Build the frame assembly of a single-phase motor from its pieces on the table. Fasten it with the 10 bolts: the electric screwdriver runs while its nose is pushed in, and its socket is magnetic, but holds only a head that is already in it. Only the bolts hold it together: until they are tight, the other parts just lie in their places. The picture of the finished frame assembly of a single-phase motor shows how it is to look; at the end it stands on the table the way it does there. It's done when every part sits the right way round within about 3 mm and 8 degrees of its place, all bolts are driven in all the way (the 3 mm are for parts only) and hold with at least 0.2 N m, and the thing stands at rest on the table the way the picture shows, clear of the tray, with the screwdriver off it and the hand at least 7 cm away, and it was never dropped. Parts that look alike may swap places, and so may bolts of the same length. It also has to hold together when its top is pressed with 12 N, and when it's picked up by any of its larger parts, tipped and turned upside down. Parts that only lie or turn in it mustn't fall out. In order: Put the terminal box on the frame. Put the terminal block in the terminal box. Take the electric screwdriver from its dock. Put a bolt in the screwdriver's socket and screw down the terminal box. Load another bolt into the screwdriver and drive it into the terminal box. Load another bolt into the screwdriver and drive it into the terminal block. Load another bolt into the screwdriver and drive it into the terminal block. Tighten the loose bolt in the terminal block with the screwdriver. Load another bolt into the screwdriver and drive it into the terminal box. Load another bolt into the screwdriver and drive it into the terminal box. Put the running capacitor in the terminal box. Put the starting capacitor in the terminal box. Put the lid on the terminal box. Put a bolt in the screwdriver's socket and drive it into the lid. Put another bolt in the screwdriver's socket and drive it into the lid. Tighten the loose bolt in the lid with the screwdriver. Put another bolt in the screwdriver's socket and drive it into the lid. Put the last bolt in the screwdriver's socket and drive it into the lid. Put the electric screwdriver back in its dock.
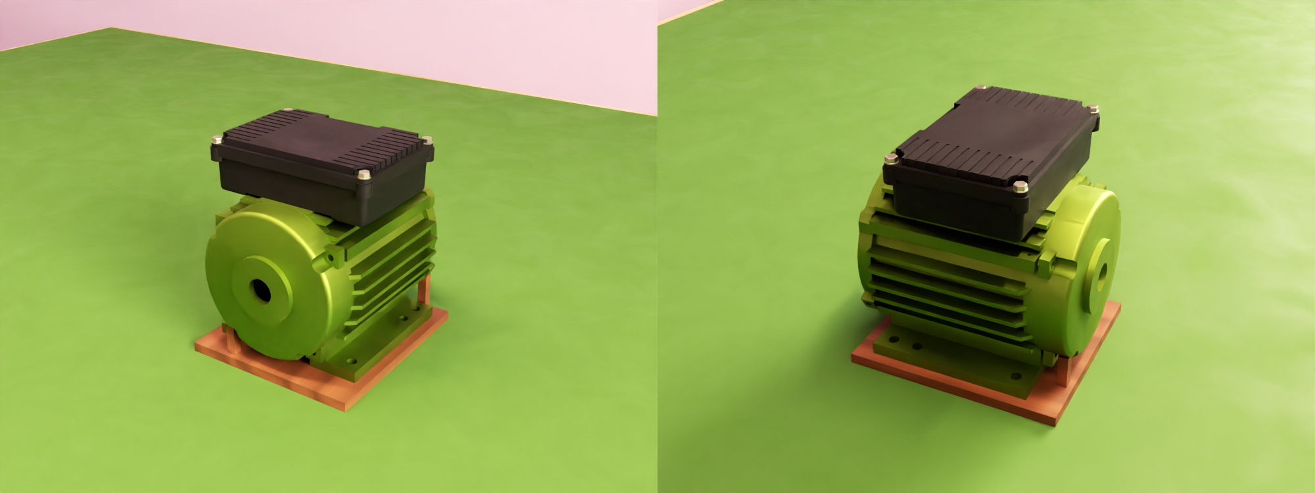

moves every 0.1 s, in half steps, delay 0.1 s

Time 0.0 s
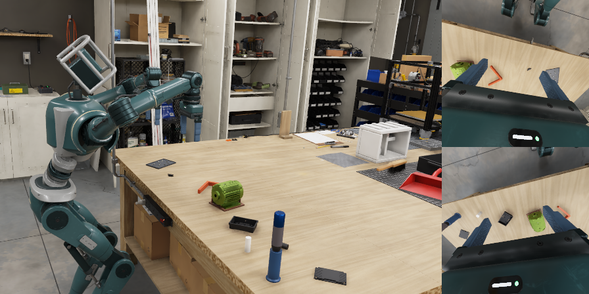C517 R476611651501600500451500587110e424581602 L427620735499600500452500588110e392590796

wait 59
B501499500
B504497500
B505496500
hold
B501499500
B501499500
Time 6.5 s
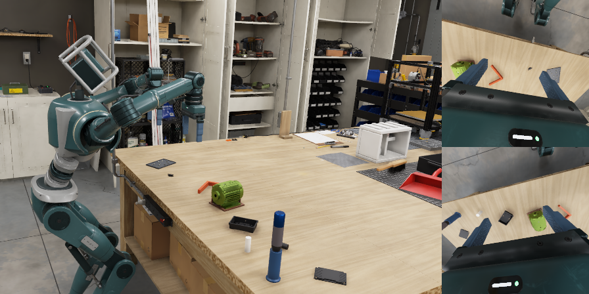C517 R478612650501600500451500587110e426581601 L429620734499600500452500588110e394590795

B502498500
B503498500
B503497500
B503497500
B504496500
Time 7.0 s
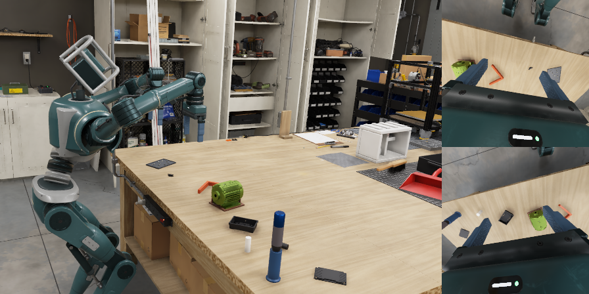C517 R479611650501600500451501587110e427580601 L431620734499600500452500588110e396590795

B505496500
B506495500
B506495500
B507494500
B507494500
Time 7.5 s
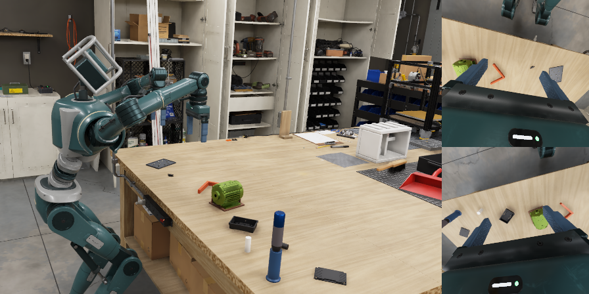C517 R483611649501600500451500587110e431581600 L434620733499600500452500588110e400590794

B508494500
B508494500
B508493500
B508493500
B508493500
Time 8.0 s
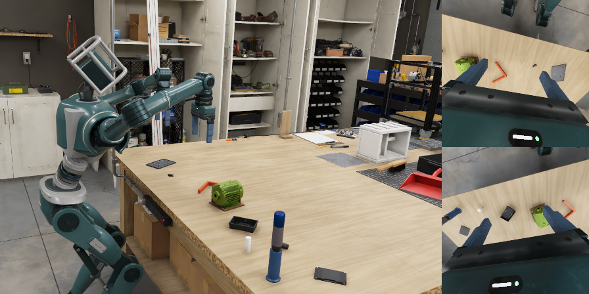C517 R488611648501600500451500587110e437580599 L440620732499600500452500588110e405590793

B508493500
B508493500
B508493500
B508493500
B508493500
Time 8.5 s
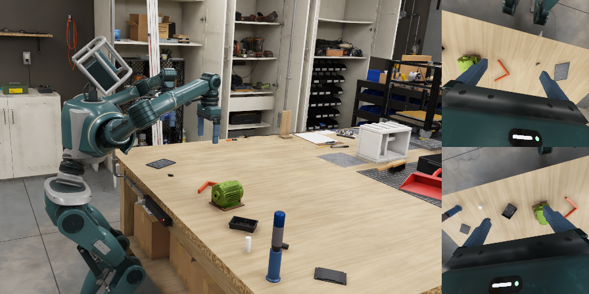C517 R495611647501600500451500587110e442581598 L446620731499600500452500588110e411590792

B508493500
B508494500
B507494500
B506495500
B506495500
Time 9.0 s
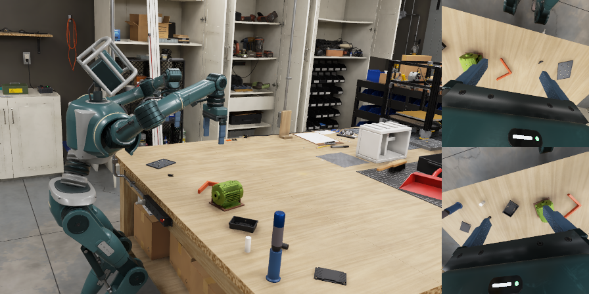C517 R500611646501600500451500587110e448581597 L451620730499600500452500588110e416590791

B506495500
B505496500
B504497500
B504497500
B503497500
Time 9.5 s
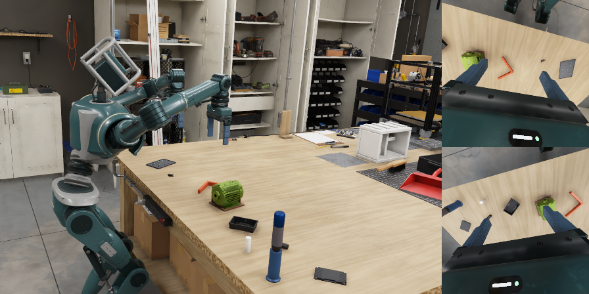C517 R503611645501600500451500587110e451580596 L454620730499600500452500588110e419590790

B502498500
hold
B501499500
hold
hold
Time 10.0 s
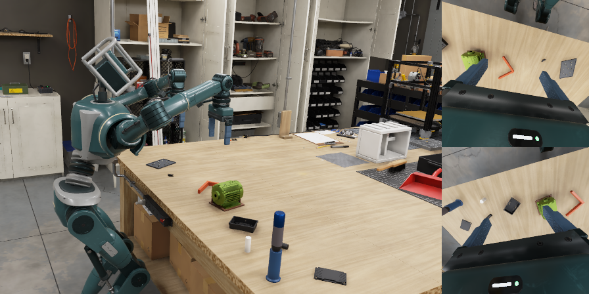C517 R504611645501600500451501587110e452580596 L455620729499600500452500588110e420590790

hold
hold
hold
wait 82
R500500498500502500500
R501502496500506500500
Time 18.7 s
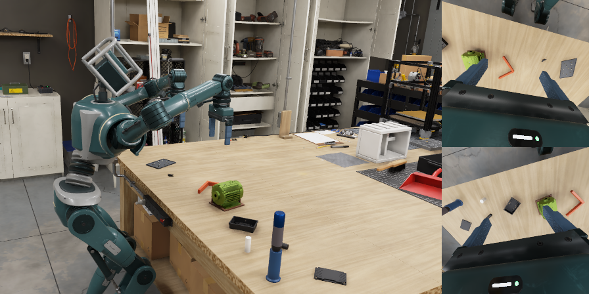C517 R504611645501600500452500588110e452581596 L455620729499600500452500588110e420590790

R502506491502512500500
R505508487504518501500e494508491
R504512483504522501500
R505514478504526501500e489510488
R505518476505530503500
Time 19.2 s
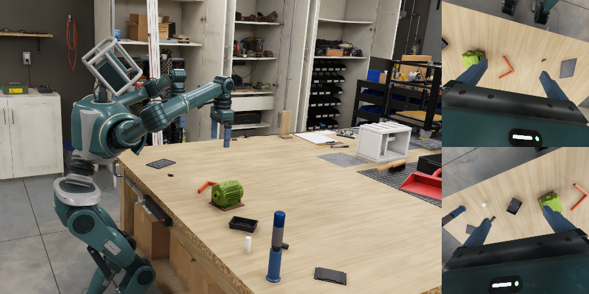C517 R505614641501600503468497595110e450583593 L455620729499600500452500588110e420590790

R506520474507536503500e488514484
R508524472507542503500
R508528472507544505500e488522482
R508534472508546506500e488524484
R508538472508550508500
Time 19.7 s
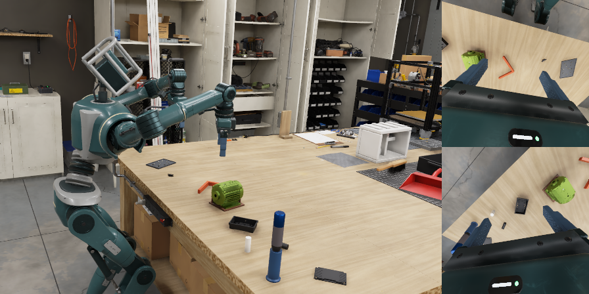C517 R507620634500600509501491600110e447589589 L455620729499600500452500588110e420590790

R506542474508552508500e490532484
R507546478510556510500
R508550482511556512500e495536485
R510554488509556514500e499538488
R509560494508558517500e504540491
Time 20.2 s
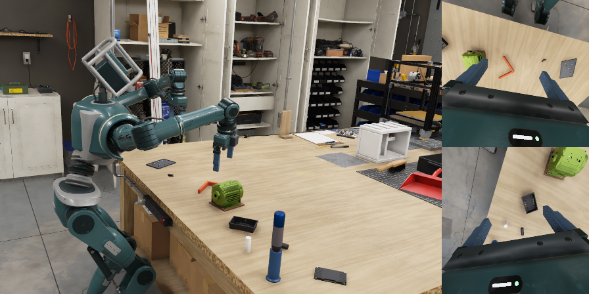C517 R510632628497598519550485585110e446598585 L455620729499600500452500588110e420590790

R508560500506556519500e506540492
R510560508506556519500e509540496
R509562514505556521500e512540499
R509562521503556522500e515540503
R510560526503554522500
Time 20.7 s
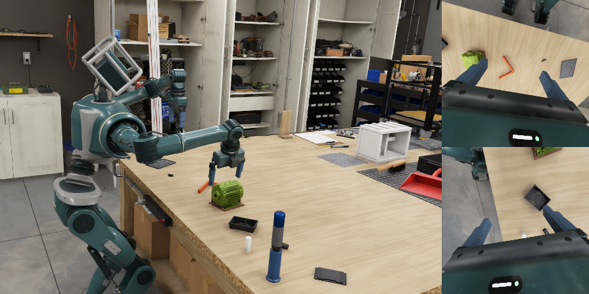C517 R513649630492596528588494546110e448609584 L455620729499600500452500588110e420590790

R511560532501552522500e523534509
R510556537497552523500
R511550541495550524500
R511546541493548522500e529518518
R511542541492546520500e529508518
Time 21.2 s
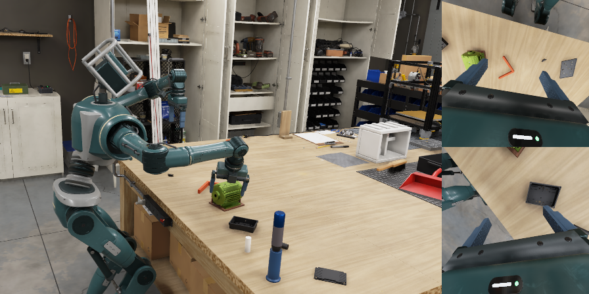C517 R516665640486594532599517496110e456617588 L455620729499600500452500588110e420590790

R511538539489546517500e529502520 Le500500502
R510534537487546515500
R515528538483552516500e532496524
R516524533483548514500e532486525 Le498498498
R514522524482542510500
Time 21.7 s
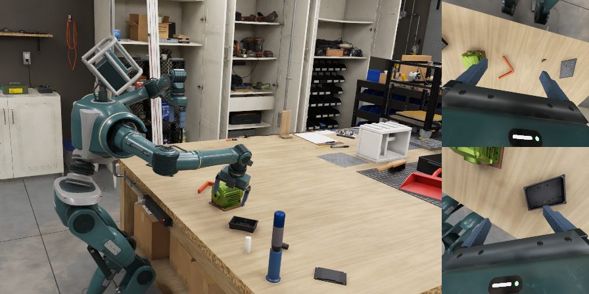C517 R519674649484595527585527456110e463617594 L455620729499600500452500588110e420589790

R517512519479546509500e526480523
R517506513480542504500e521470520 Le500498500
R515510505482540502500
R519504502484540500500e514478515
R516502496484536500500e514470515
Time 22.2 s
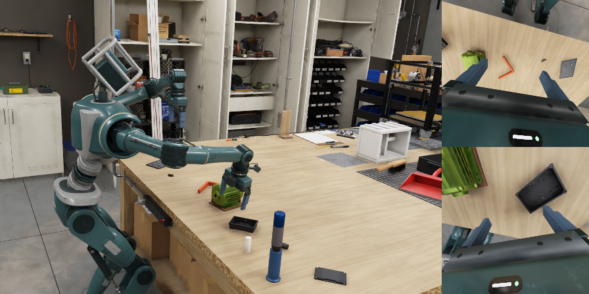C517 R524676652489598516560520422110e469612599 L455620729499600500452500588110e420590790

R517500494485534499500e511472514 Le500504498
R516500490487532497500e507478513
R518494488487530497500
R515492486489528496500e504478509
R513496487491526496500
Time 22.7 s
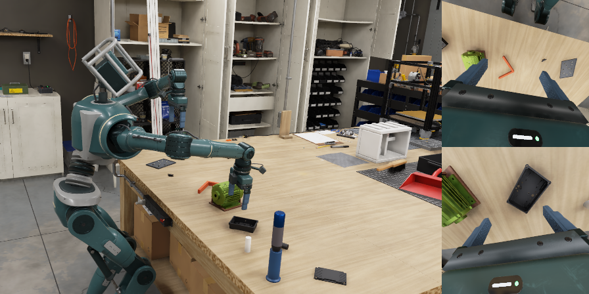C517 R527675649494600507537509408110e471605602 L455620729499600500452500588110e420590790

R511494487490522494500e501480506
R510494488491518496500
R510494490495514497500e501484506
R508498490495510497500
R505496495497508497500
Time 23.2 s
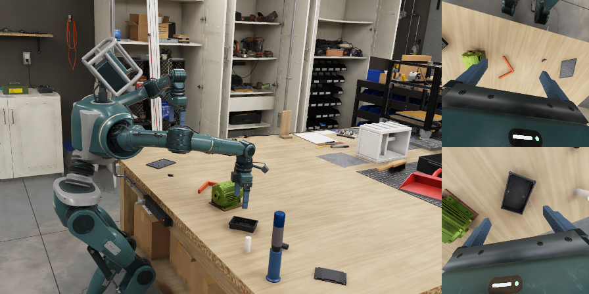C517 R530674646499600501519501402110e471601604 L455620729499600500452500588110e420590790

R502498498
hold
hold
hold
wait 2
R502510502498514500481
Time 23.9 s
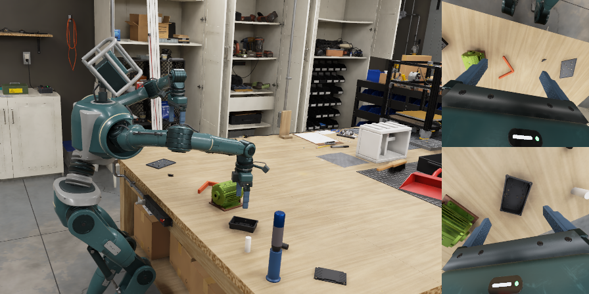C517 R531674646499600501516501401110e471601603 L455620729499600500452500588110e420590790

R511528502498544500500e512520508
R517542502500562502500e514536509
R515548501500560502500e514536509
R511544502500544500500
R506538501500524498500e507522505
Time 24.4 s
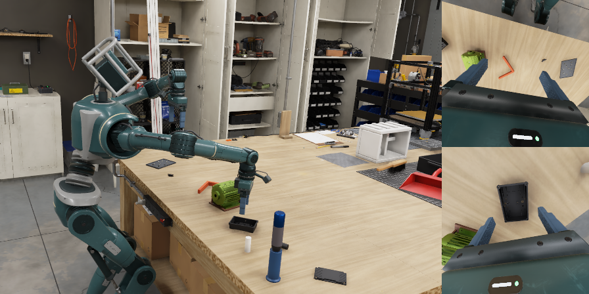C517 R534685646498600500471500404091e474608606 L455620729499600500452500588110e420590790

R504530499500510498500
R500520500
R498510502
R498504502
hold
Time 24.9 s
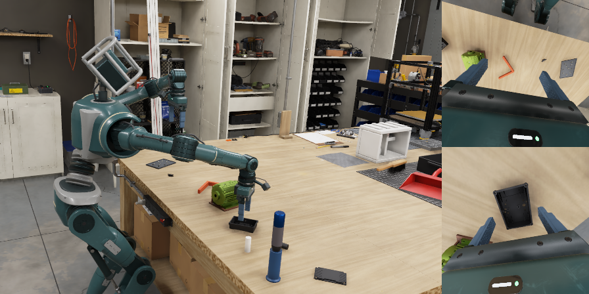C517 R534688646499600500469500405091e475610607 L455620729499600500452500588110e420590790

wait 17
R500504498
R502516498
R502528498
R500532500e503518503
R500532500500500500493
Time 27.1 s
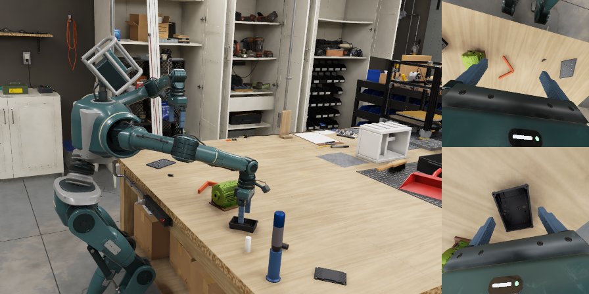C517 R534692646499600500469500405091e476612607 L455620729499600500452500588110e420590790

R500528500
R502522502500500500492
R500516500
R500510500
hold
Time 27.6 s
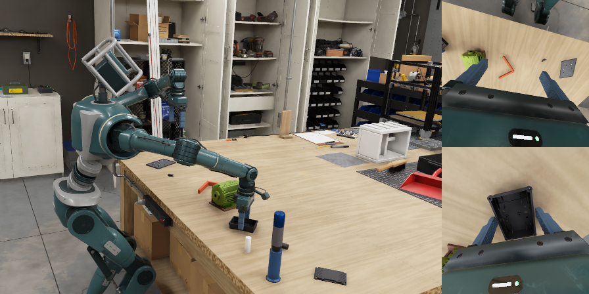C517 R534699646499600500469500405081e477615609 L455620729499600500452500588110e420590790

hold
R500500498500500500497
hold
hold
R500498500500500500484
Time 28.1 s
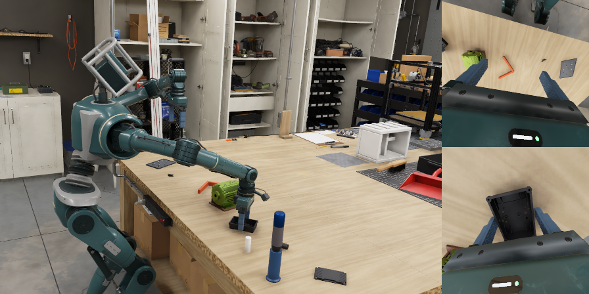C517 R534699646499600500469500405078e477615609 L455620729499600500452500588110e420590790

hold
R500500500
hold
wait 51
R500492500
R500476500
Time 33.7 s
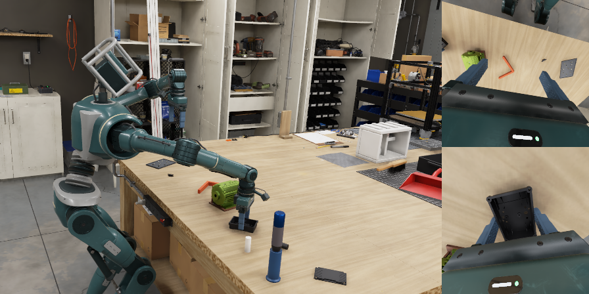C517 R534698646499600500469500405071e477615608 L455620729499600500452500588110e420590790

R500458502500498500500
R497440505500492500500
R490432512500478500500
R482440520500458500500
R476452528500440502500
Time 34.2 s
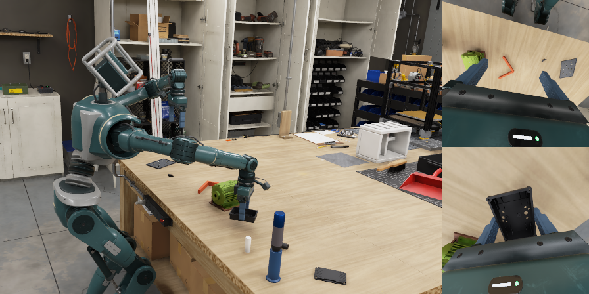C517 R533685647499600500481500402071e474611605 L455620729499600500452500588110e420590790

R473460535500430502500
R471466537500426500500
R470470538500426500500e500486502
R470470538500426500500
R470470540500426502500
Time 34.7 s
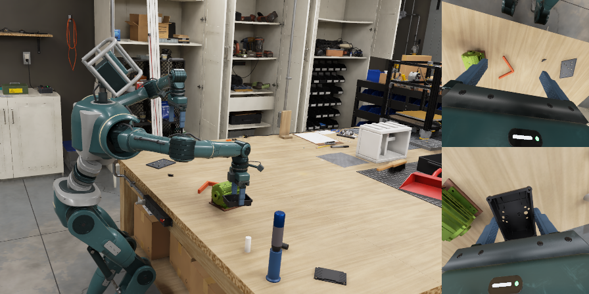C517 R525674658500600499551500414071e473608605 L455620729499600500452500588110e420590790

R470472540500426502500
R470474542500426500500
R468478542500426500500
R469482544500426502500e509486514
R468488542500426502500
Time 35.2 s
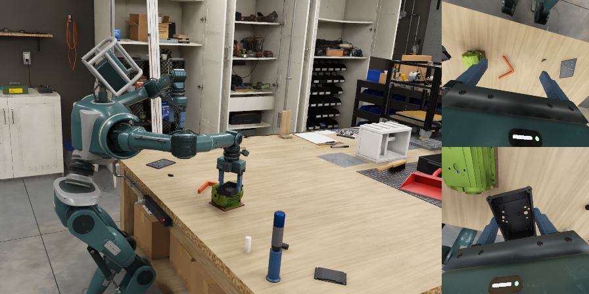C517 R517668669500600499592500461071e475606607 L455620729499600500452500588110e420590790

R467492544500426500500
R467498546500426500500
R466500549500426500500
R467502544500428500500e512490524
R470500540500434500500
